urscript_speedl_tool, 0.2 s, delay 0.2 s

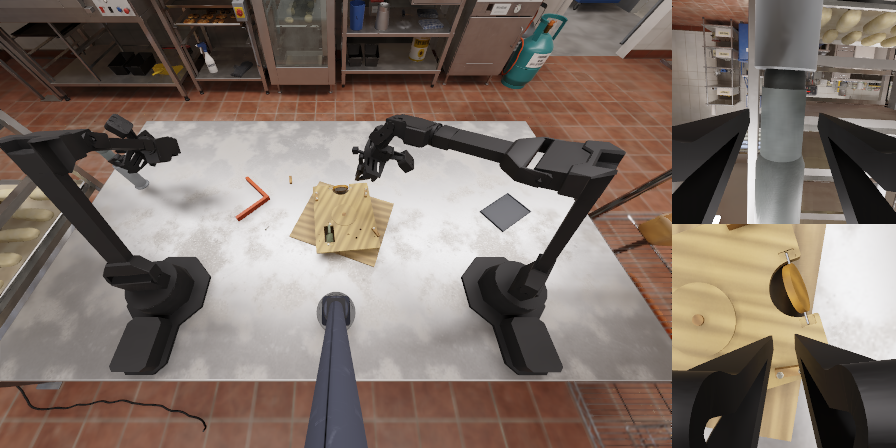R 71 532 479, -34 94 5, 16 0 99, 14. L -705 510 546, -98 17 -1, 1 0 -100, 44. Head 0 60. Camera 1412, 0 87 50, 100 0 0

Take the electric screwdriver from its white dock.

speedl(in_tool([0.000, 0.000, 0.000, 0.00, 0.00, 0.00]), a=5) # right
rq_move(201) # right
speedl(in_tool([-0.002, -0.002, 0.034, 0.00, 0.00, 0.00]), a=5) # left
rq_move(84) # left
set_head([0.00, 0.00])
